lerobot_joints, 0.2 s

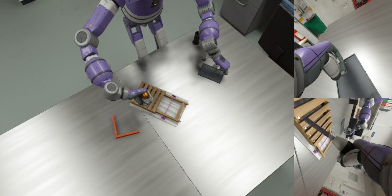R joints 37 64 -23 78 -41 55 14, 535 -359 157, 88 23 -42, -27 96 -5, 0, tips 36 65 102, 20 37 70, 6 35 69, -9 32 63. L joints 45 20 -42 94 -8 -81 71, 533 144 20, 8 0 -100, -88 -48 -7, 0, tips 18 -41 106, 19 -53 107, 6 -45 63, -10 -43 56. Torso joints 458. Base. Camera 899 -590 1100, -39 22 -89, 55 84 -3
{"right_j1.pos": 37.2, "right_j2.pos": 64.1, "right_j3.pos": -23.1, "right_j4.pos": 77.7, "right_j5.pos": -41.1, "right_j6.pos": 54.5, "right_j7.pos": 14.0, "right_grip.pos": 0, "right_thumb_x.pos": 36.1, "right_thumb_y.pos": 65.3, "right_thumb_z.pos": 101.8, "right_index_x.pos": 20.0, "right_index_y.pos": 36.6, "right_index_z.pos": 69.8, "right_middle_x.pos": 5.7, "right_middle_y.pos": 35.2, "right_middle_z.pos": 69.4, "right_ring_x.pos": -9.0, "right_ring_y.pos": 31.7, "right_ring_z.pos": 63.3, "left_j1.pos": 45.2, "left_j2.pos": 20.4, "left_j3.pos": -41.6, "left_j4.pos": 93.6, "left_j5.pos": -7.9, "left_j6.pos": -80.5, "left_j7.pos": 70.6, "left_grip.pos": 0, "left_thumb_x.pos": 18.0, "left_thumb_y.pos": -41.0, "left_thumb_z.pos": 106.0, "left_index_x.pos": 19.2, "left_index_y.pos": -53.3, "left_index_z.pos": 107.2, "left_middle_x.pos": 6.4, "left_middle_y.pos": -45.2, "left_middle_z.pos": 62.7, "left_ring_x.pos": -10.1, "left_ring_y.pos": -43.2, "left_ring_z.pos": 56.0, "t1.pos": 457.7, "forward.pos": 0.0, "left.pos": 0.0, "turn_left.pos": 0.0}

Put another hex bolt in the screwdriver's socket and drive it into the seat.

{"right_j1.pos": 37.5, "right_j2.pos": 65.4, "right_j3.pos": -23.1, "right_j4.pos": 79.1, "right_j5.pos": -41.0, "right_j6.pos": 54.2, "right_j7.pos": 15.7, "right_grip.pos": 0, "right_thumb_x.pos": 33.9, "right_thumb_y.pos": 70.4, "right_thumb_z.pos": 98.8, "right_index_x.pos": 21.5, "right_index_y.pos": 44.6, "right_index_z.pos": 54.8, "right_middle_x.pos": 4.7, "right_middle_y.pos": 45.2, "right_middle_z.pos": 56.4, "right_ring_x.pos": -10.1, "right_ring_y.pos": 43.8, "right_ring_z.pos": 52.5, "left_j1.pos": 46.6, "left_j2.pos": 20.3, "left_j3.pos": -40.5, "left_j4.pos": 95.8, "left_j5.pos": -5.7, "left_j6.pos": -84.0, "left_j7.pos": 68.6, "left_grip.pos": 0, "left_thumb_x.pos": 18.9, "left_thumb_y.pos": -46.8, "left_thumb_z.pos": 102.9, "left_index_x.pos": 20.0, "left_index_y.pos": -49.3, "left_index_z.pos": 104.7, "left_middle_x.pos": 6.4, "left_middle_y.pos": -45.2, "left_middle_z.pos": 62.6, "left_ring_x.pos": -10.0, "left_ring_y.pos": -43.1, "left_ring_z.pos": 56.4, "t1.pos": 457.9, "forward.pos": 0.0, "left.pos": 0.0, "turn_left.pos": 0.0}
